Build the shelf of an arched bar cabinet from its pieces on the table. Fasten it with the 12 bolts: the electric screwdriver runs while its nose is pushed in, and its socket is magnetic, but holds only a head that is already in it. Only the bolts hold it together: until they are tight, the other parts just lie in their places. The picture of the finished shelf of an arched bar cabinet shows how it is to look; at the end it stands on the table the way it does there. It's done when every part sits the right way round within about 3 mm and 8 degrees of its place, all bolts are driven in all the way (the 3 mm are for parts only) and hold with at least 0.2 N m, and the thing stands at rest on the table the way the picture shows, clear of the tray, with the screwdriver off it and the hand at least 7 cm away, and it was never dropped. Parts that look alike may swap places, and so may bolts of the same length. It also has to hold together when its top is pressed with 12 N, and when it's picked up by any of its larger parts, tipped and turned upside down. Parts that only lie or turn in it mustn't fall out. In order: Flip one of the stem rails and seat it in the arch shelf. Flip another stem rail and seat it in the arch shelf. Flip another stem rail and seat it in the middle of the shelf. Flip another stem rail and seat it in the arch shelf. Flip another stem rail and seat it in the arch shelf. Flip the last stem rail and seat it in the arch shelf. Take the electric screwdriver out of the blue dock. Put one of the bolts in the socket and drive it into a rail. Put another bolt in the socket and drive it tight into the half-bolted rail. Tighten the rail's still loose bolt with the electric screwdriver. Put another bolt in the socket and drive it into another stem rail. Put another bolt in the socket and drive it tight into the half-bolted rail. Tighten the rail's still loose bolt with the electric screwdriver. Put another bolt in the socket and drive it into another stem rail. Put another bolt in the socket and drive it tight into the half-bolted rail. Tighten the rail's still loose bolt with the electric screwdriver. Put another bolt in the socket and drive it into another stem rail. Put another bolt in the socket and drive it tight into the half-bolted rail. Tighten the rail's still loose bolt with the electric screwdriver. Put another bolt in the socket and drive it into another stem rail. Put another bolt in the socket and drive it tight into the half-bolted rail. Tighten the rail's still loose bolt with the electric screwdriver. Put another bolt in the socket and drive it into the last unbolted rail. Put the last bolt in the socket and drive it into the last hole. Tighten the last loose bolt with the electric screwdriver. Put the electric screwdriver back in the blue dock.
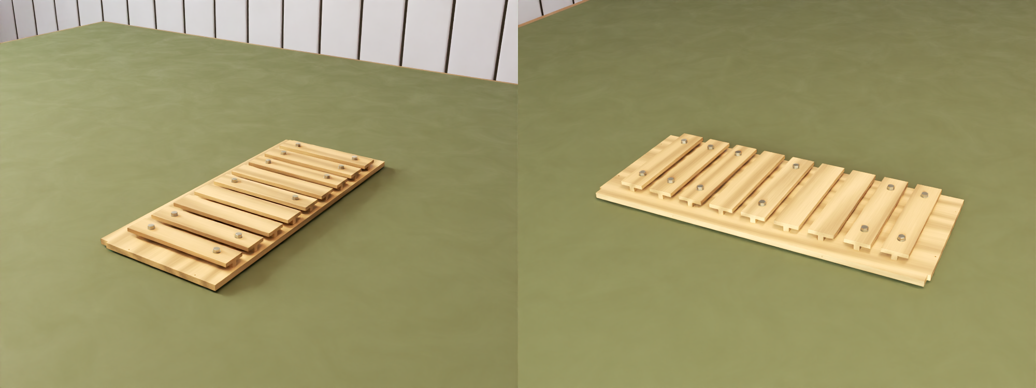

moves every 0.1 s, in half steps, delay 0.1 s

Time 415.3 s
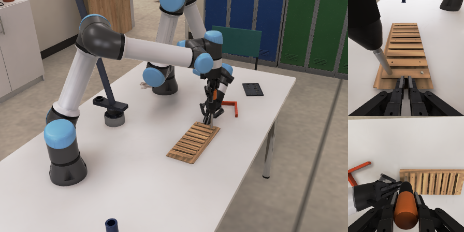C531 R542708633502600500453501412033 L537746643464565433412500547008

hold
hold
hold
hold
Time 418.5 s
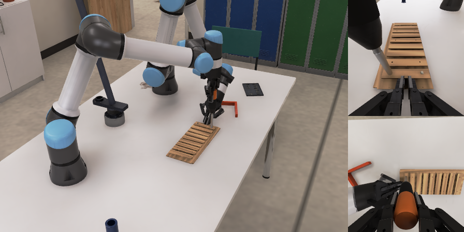C531 R542707633502600500453501412033 L537746643464565433412500547008

R496484502
R493476502
R482472502
R469476507
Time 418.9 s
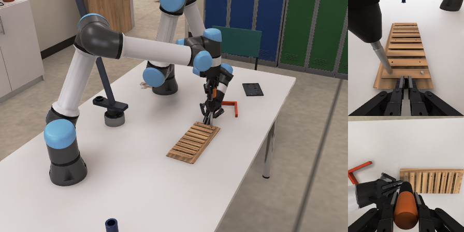C531 R541705633503600500453501412033 L537746643464565433412500547008

R457484515
R447490523
R449498527
R459502531
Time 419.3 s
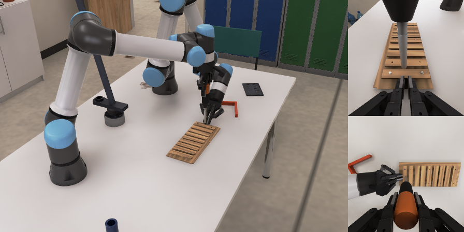C531 R532702636503600500453502412033 L537746643464565433412500547008

R473504524
R484502515
R492502506
hold
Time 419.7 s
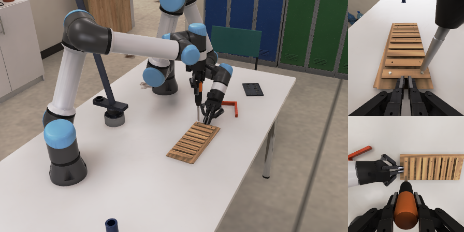C531 R526702641503600500453501412033 L537746643464565433412500547008

hold
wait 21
R503500500
R503504500
R503508500
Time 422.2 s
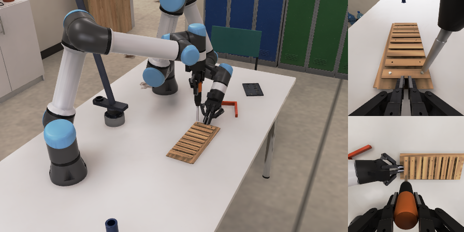C531 R525703641502600500453502412033 L537746643464565433412500547008

R503510500
R501508499
R501506499
R501504499
